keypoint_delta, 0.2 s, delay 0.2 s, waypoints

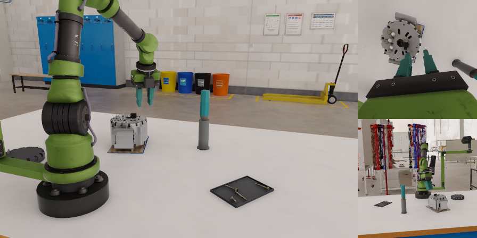R -127 207 1007, -10 95 28, 90 -4 43, 32. Camera 383, 0 26 97, 100 -1 0

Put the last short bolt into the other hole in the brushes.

R542503478485495491467493517
